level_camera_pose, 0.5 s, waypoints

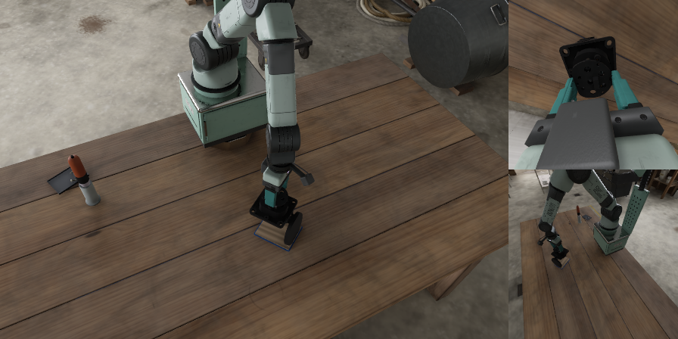R 80 930 685, -1 100 0, 48 0 88, 63. Camera 1113, 1 77 64, 100 -2 0
R520733421499600500548500588063

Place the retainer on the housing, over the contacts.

R520735421499600500548500587054
